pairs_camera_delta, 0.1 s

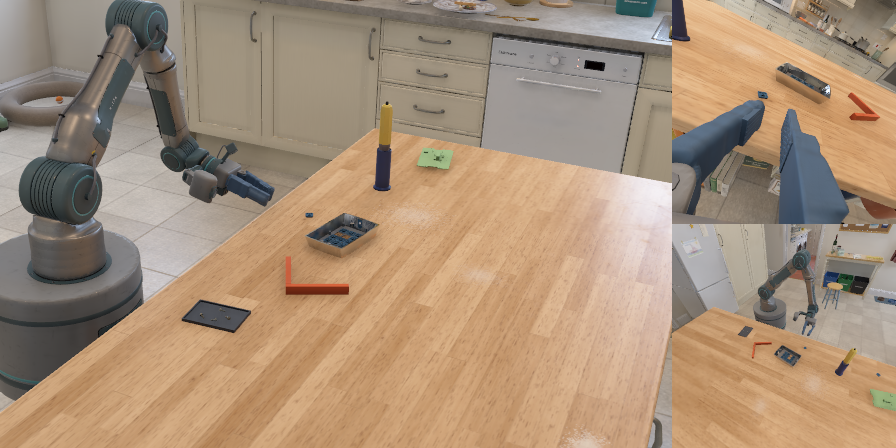R -176 -64 2086, 87 46 -18, -35 31 -89, 26. Base. Camera 914, 3 -90 -44

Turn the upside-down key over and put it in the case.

position x=+11 y=-7 z=-5 rotation rx=+2.6 ry=-2.5 rz=+8.6 grip=+14 | base forward=+0 left=+0 turn_left=+0.0
